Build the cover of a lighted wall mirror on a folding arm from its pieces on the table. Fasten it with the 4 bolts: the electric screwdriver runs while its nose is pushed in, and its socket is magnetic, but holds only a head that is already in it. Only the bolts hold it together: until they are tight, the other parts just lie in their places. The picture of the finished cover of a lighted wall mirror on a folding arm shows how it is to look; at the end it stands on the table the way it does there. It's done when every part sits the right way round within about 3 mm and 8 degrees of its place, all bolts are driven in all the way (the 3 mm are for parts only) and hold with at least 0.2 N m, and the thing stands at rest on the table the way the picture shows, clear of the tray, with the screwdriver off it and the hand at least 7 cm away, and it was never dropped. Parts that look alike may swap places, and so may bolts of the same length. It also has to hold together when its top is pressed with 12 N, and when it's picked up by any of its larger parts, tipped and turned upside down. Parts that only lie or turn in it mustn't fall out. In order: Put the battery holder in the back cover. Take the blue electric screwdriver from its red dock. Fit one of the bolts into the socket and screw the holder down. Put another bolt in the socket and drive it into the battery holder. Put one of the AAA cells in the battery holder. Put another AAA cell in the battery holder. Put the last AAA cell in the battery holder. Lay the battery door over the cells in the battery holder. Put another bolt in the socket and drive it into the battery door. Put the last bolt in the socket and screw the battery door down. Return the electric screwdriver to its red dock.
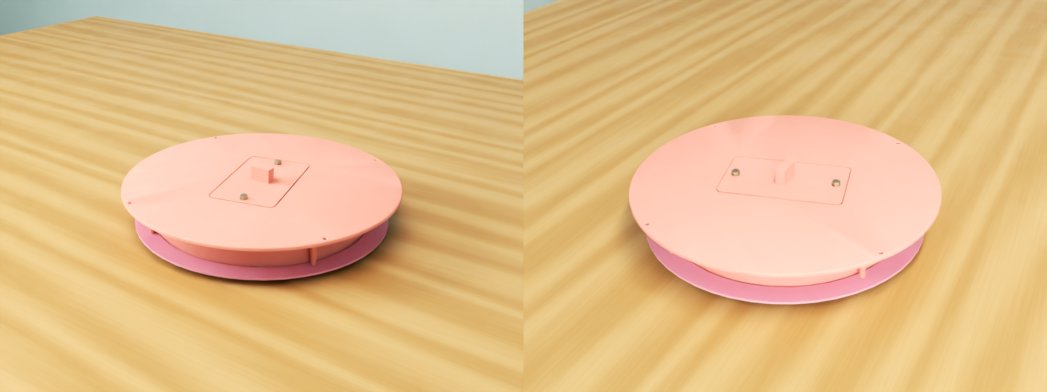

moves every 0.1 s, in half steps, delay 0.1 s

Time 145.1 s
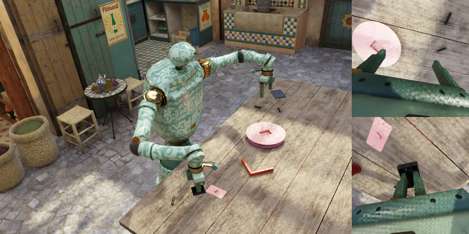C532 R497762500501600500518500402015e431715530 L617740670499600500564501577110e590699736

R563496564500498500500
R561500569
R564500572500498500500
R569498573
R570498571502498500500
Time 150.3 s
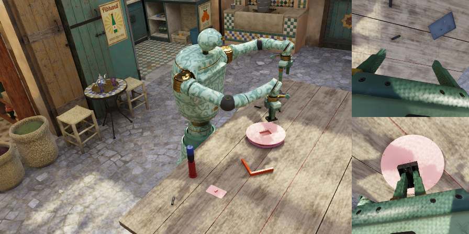C532 R616762630501600500524500403015e547714609 L660740719499600500564501577110e633699785

hold
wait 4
R498508502
R498520502
R498534502
R498544502
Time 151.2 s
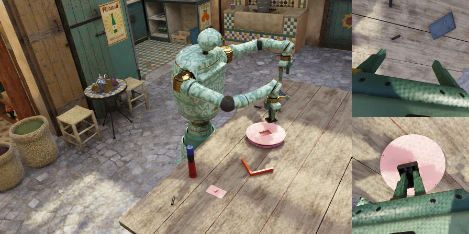C532 R616765630501600500524500403015e547715609 L660740719499600500564501577110e633699785

R500544502500498500500
R500536502
R500522502
R498510502
hold
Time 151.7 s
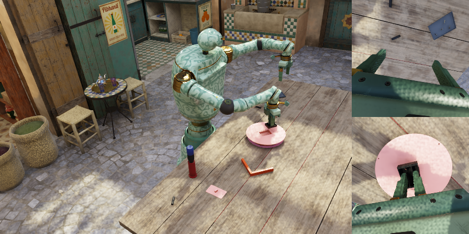C532 R616774631500600500525500403015e547721611 L660740719499600500564501577110e633699785

hold
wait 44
R498500500
R494502499502500502500
R487506497
R478510494505500505500
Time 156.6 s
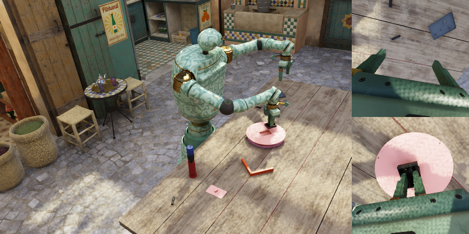C532 R615775631500600501525501403015e546722611 L660740719499600500564501577110e633699785

R474516493508502509500
R474520491508502509500
R476520491506500507500
R482518494505500505500
R489516498
